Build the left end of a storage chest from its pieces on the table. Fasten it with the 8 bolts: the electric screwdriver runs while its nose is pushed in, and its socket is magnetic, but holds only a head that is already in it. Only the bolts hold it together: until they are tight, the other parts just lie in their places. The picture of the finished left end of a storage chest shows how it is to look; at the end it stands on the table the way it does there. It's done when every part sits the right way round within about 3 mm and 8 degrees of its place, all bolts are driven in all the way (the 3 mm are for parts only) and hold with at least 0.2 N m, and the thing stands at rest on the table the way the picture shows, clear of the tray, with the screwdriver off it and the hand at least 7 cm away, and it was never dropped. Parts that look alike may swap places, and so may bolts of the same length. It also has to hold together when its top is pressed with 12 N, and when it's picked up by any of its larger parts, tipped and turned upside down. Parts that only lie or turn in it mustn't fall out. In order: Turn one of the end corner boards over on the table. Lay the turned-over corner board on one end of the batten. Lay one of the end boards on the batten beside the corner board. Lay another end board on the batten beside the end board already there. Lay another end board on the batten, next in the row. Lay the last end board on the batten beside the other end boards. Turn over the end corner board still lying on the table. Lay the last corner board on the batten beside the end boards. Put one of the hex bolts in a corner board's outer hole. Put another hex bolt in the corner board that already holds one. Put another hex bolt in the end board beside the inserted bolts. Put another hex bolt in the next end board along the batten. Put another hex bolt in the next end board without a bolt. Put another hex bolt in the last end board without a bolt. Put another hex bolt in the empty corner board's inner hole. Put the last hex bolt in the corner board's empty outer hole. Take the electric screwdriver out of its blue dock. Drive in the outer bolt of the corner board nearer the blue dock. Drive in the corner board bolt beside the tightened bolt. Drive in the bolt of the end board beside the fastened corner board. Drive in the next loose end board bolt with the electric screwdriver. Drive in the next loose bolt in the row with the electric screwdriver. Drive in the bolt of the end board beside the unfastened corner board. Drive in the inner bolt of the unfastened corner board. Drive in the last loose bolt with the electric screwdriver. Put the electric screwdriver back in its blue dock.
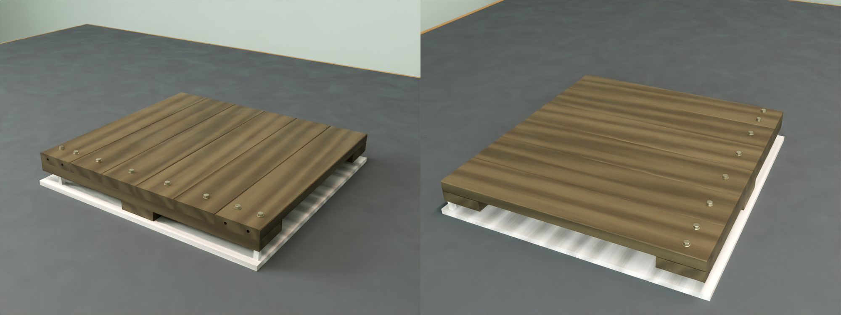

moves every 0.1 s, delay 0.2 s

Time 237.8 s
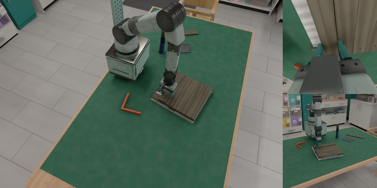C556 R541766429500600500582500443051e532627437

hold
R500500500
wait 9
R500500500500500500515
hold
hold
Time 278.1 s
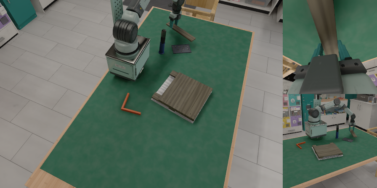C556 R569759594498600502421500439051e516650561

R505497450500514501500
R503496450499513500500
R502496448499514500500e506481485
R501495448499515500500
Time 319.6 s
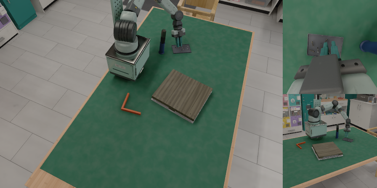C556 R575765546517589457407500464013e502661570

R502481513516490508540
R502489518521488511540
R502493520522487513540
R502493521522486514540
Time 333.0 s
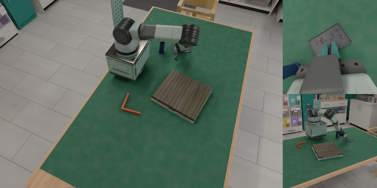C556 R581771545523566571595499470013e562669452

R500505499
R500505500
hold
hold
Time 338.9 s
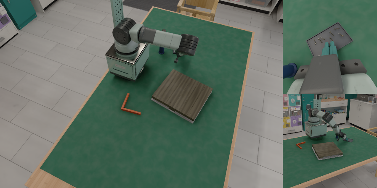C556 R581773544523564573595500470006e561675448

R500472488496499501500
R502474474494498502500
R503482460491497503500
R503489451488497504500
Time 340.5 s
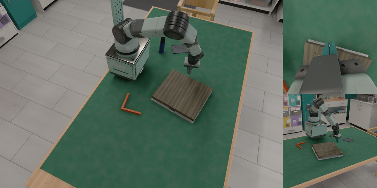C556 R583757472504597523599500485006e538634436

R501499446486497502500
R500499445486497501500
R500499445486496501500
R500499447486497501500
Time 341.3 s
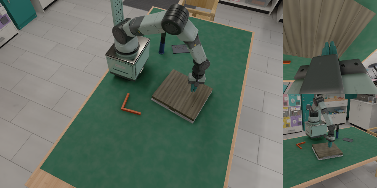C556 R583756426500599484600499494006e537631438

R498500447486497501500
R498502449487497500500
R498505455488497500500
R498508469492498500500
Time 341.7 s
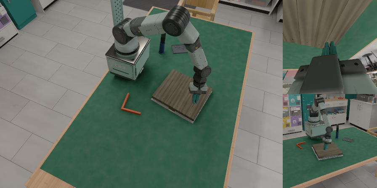C556 R582756403499594465600500498006e539633438

R499512486496499500500
R501509496
R501505500
hold
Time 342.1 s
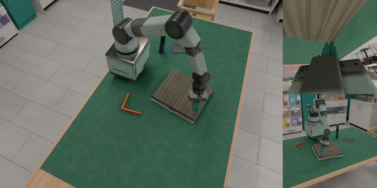C556 R582760395500591458600500500006e543638439

hold
hold
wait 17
R500501498
R499502496
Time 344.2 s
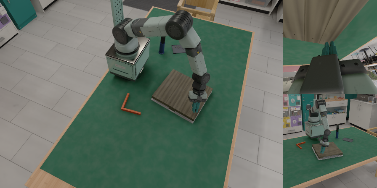C556 R582760395500591458600500500006e543638438

R499504495
R500504496
R500504497
R499504497
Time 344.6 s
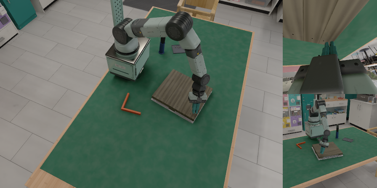C556 R582762393500591458600500500006e543639437

R499504498
R500503499
R501502500
hold
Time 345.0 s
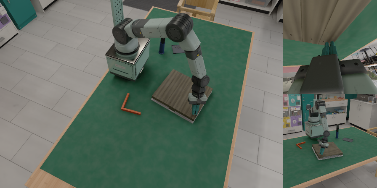C556 R581763392500591458600500500006e543640437

R500501500
hold
R500501499
hold
hold
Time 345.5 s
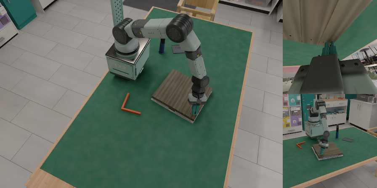C556 R582764392500591458600500500006e544641437

hold
R500501500
hold
hold
R500501500
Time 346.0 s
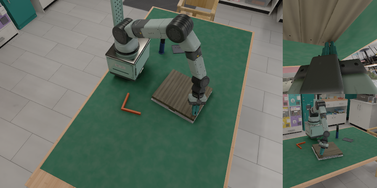C556 R582764392500591458600500500006e544641437

hold
R500501501
R500501501
hold
hold
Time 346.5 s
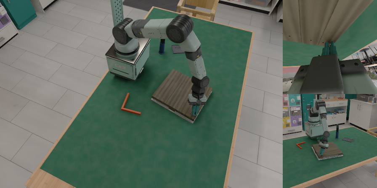C556 R582764392500591458600500500006e544641437

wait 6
R500500500500500500500
hold
hold
hold
hold
R500500500500500500515
R500500500500500500507
hold
hold
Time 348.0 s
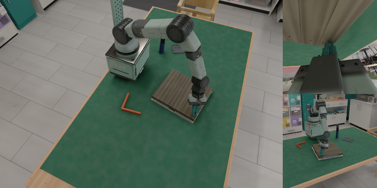C556 R582764392500591458600500500013e544642437

hold
hold
hold
hold
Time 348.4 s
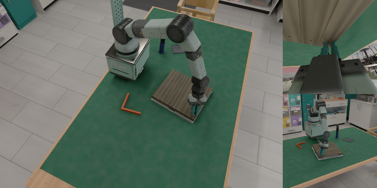C556 R582765392500591458600500500013e544642437

hold
hold
hold
hold
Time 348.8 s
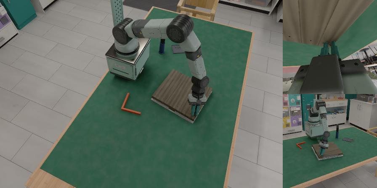C556 R582764392500591458600500500013e544642437

hold
hold
hold
hold
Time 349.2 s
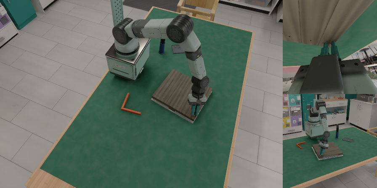C556 R582764392500591458600500500013e544642437

hold
hold
hold
hold
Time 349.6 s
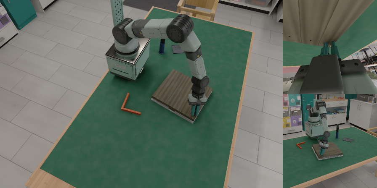C556 R582764392500591458600500500013e544642437

hold
hold
hold
hold
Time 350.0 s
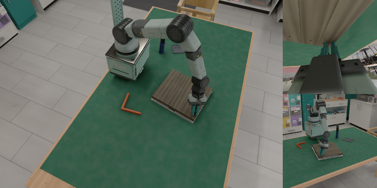C556 R582764392500591458600500500013e544642437

hold
hold
hold
hold
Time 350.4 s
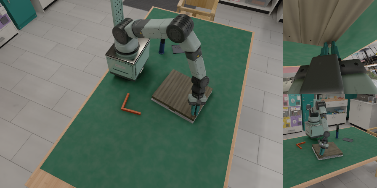C556 R582764392500591458600500500013e544642437

hold
hold
hold
hold
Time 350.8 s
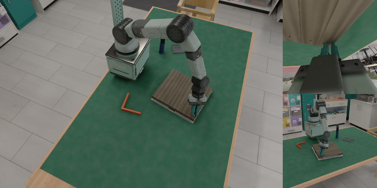C556 R582764392500591458600500500013e544642437

hold
hold
hold
hold
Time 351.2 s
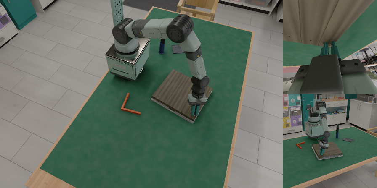C556 R582764392500591458600500500013e544642437

hold
hold
hold
hold
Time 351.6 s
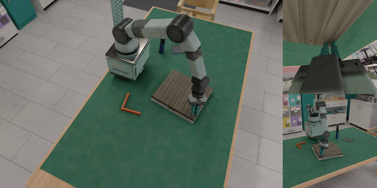C556 R582764392500591458600500500013e544642437

hold
hold
hold
hold
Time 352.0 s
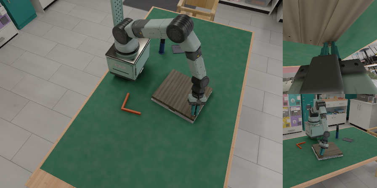C556 R582764392500591458600500500013e544642437

hold
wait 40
R500498501
R500493501
R501487507501499500500
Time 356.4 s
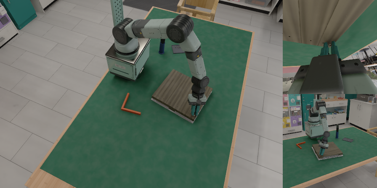C556 R581764392500591458600500500013e544641437

R502484520503498500500
R504486534506498500500
R506491545508497501500
R506497551509497501500
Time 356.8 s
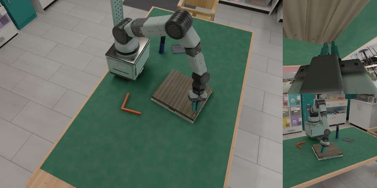C556 R582759400501592462600500502013e541635439

R506500554509497500500
R505499554509497500500
R506500555509496501500
R506501555509496501500
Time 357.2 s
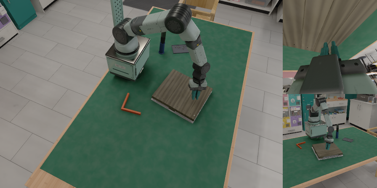C556 R585757422502596474600500507013e541631443

R506502555510496501500
R505502555510496502500
R505502552509496502500e505506501
R506502554509496501500
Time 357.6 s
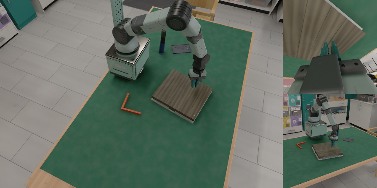C556 R587758446501599487599500513013e543631446

R505503553509497501500
R505503553510497502500
R504503554510496502500
R503503553509496502500
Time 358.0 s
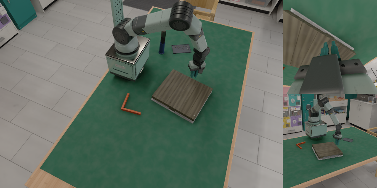C556 R590759469500600500598500518013e546634448

R504504555509496502500
R504505552509496502500
R503505554510496502500
R502505554509496502500
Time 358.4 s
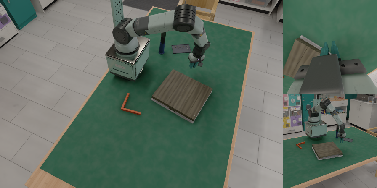C556 R591761494496599515597501525013e552640452

R503505553509497502500
R503505553509497502500
R504505554509496503500
R504505552509496503500
